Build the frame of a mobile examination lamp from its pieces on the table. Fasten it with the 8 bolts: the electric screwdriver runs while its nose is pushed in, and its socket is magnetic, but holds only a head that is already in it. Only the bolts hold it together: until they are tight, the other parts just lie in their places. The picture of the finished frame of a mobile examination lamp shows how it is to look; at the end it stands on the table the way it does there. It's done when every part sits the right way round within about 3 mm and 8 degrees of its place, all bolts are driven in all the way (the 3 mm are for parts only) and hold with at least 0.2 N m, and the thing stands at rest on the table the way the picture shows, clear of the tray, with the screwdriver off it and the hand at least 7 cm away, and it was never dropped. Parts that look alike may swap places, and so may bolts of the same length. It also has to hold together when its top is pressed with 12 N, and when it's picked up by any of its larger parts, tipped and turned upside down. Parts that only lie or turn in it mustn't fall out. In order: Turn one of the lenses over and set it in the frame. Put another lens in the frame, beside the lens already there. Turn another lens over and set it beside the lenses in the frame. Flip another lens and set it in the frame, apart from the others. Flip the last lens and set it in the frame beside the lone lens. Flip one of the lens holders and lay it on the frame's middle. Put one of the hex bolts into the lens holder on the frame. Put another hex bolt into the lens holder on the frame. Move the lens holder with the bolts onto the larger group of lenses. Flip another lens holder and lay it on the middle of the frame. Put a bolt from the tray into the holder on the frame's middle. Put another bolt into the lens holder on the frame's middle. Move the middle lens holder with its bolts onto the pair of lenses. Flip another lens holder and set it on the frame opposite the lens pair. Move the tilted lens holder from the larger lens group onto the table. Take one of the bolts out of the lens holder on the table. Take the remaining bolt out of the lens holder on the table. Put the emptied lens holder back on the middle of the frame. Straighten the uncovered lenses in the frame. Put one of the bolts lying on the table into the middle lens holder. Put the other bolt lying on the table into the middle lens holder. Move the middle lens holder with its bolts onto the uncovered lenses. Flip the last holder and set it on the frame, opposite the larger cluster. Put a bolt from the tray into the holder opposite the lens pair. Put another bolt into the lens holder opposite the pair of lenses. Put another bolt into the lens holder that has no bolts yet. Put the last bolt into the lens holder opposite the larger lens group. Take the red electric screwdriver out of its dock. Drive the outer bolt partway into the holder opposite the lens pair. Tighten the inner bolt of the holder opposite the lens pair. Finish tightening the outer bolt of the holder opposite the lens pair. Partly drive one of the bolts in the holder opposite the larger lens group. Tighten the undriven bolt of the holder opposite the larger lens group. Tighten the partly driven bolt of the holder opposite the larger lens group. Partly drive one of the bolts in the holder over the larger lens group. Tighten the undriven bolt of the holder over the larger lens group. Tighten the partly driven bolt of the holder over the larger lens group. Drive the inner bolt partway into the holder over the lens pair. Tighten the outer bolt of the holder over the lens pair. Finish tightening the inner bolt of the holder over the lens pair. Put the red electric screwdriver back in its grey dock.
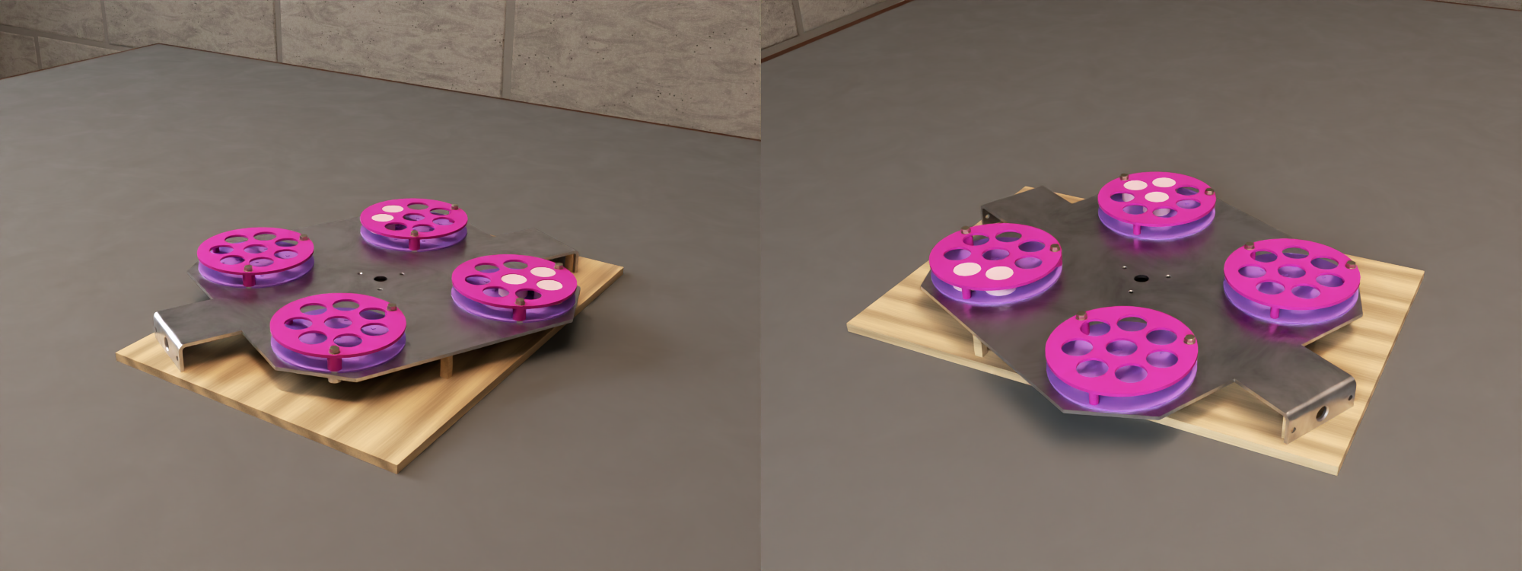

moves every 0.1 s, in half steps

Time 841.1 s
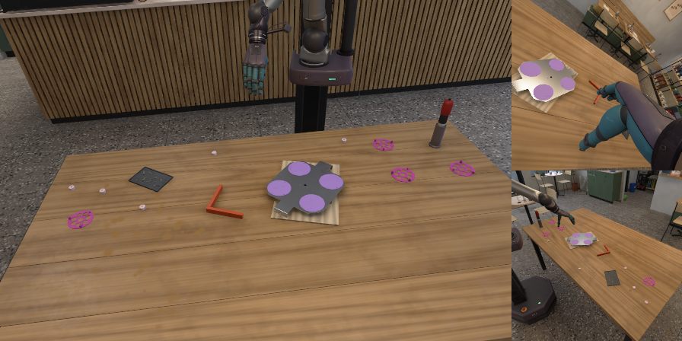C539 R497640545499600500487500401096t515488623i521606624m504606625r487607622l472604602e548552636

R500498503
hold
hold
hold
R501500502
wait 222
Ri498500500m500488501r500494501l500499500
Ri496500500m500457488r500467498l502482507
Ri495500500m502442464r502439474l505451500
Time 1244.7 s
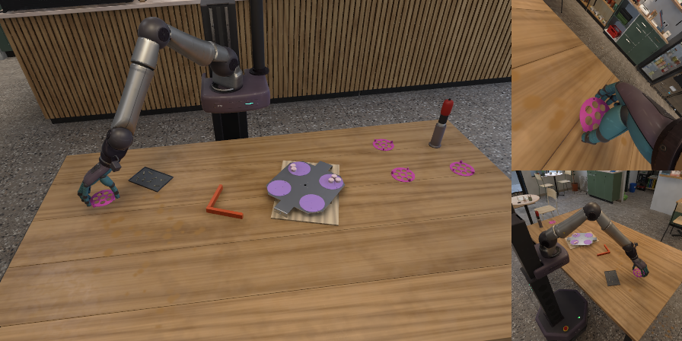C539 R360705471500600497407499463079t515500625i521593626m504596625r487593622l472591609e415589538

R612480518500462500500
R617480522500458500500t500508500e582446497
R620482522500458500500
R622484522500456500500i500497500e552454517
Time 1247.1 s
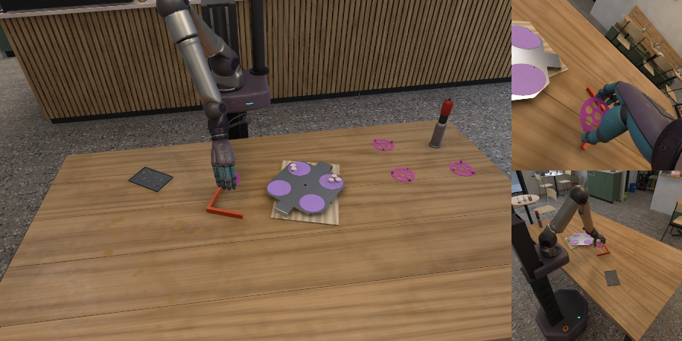C539 R472698486502600499521498402079t515500625i521593625m504596625r487593622l472591609e431571546

R617504519499456498500
R616504520499456498500
R618504520500456500500e537516463
R620504522500456500500
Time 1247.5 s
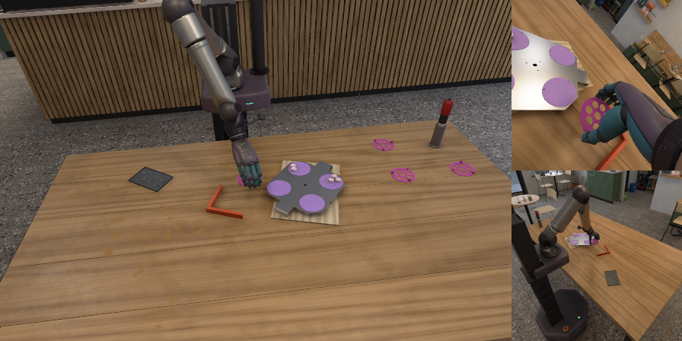C539 R490699488503600499544498410079t515500625i521593625m504596625r487593622l472591609e436573540

R620506522500456500500
R617508522500456500500
R618510520500458500500
R618512520500458500500
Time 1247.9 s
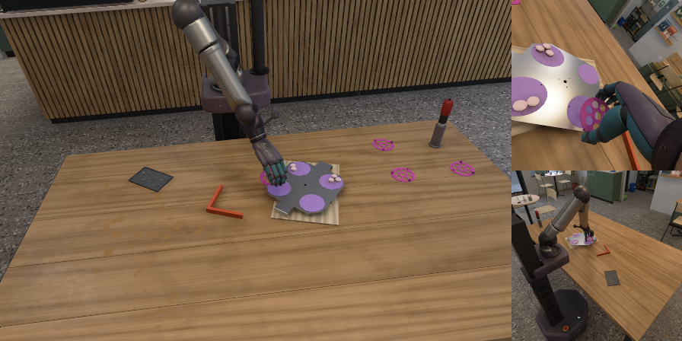C539 R507700491502600500561498421079t515500625i521593625m504596625r487593622l472591609e445576535

R617514519499458498500
R613514519499458498500
R602514518499462498500
R586512517500468500500
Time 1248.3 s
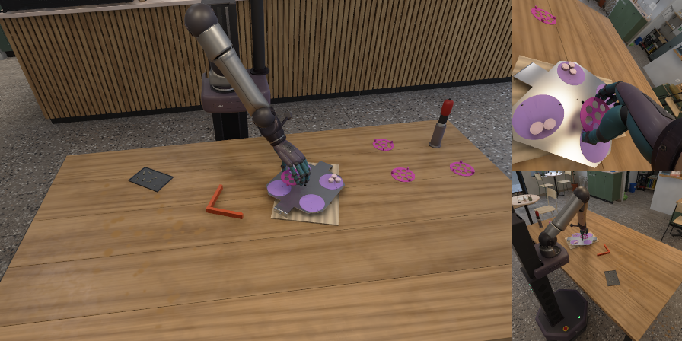C539 R527703493502600500579498439079t515500625i521593625m504596625r487593622l472591609e455580529

R564510513500476500500
R543508508500484500500
R525504504499490498500
hold
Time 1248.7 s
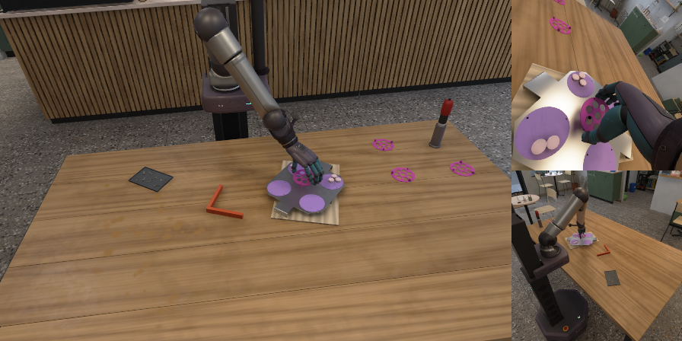C539 R536704495502600500586499448079t515500625i521593625m504596625r487593622l472591609e461582527

R504498502
R500498503m500496500
hold
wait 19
Ri501497500
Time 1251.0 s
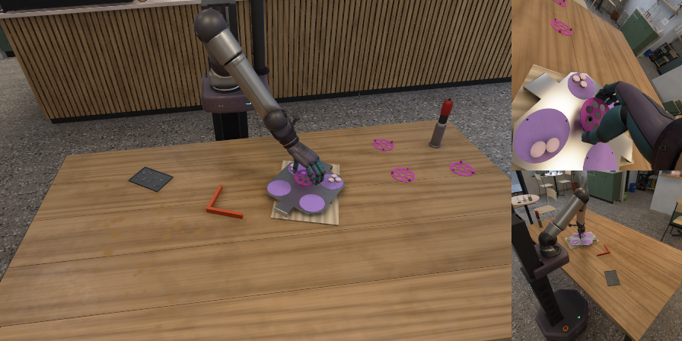C539 R537704495503600500586498449079t515500625i521593625m504596625r487593622l472591609e461583526

hold
Rr500499500
hold
Ri499498501
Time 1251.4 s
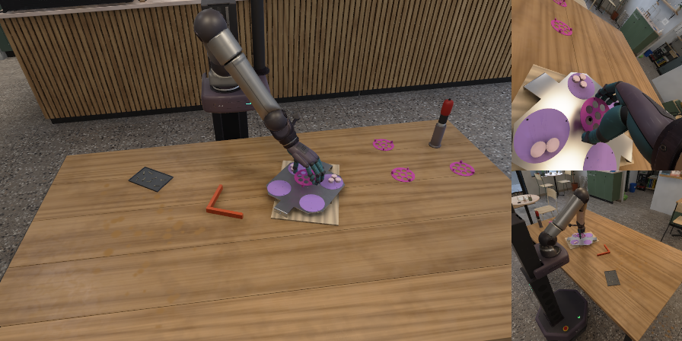C539 R537704495503600500586498449079t515500625i522593625m504596625r487593621l472591609e461583526

Rr500499500
hold
hold
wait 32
R498500501498500501500
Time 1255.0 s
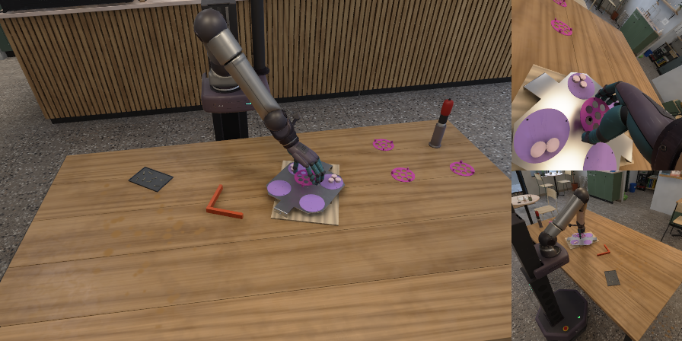C539 R537704495503600500586498449079t515501625i521593626m504596625r487592621l472591609e461583526

R497504502
R497510502497500502500
R495518504495500504500
R497524502
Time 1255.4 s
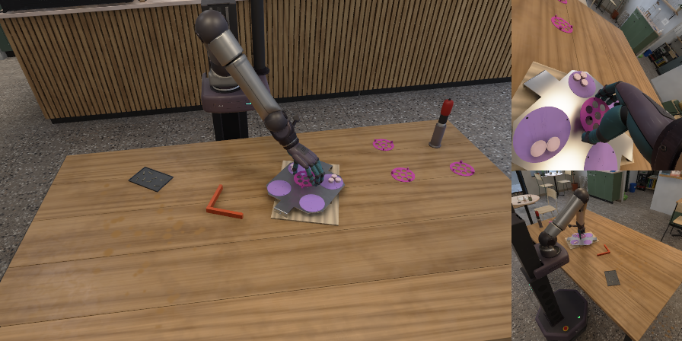C539 R537706495501600498586498449079t515501625i521593626m504596625r487592621l472591609e462583526

R498526504495502504500
R497522502
R497518502
R497512502
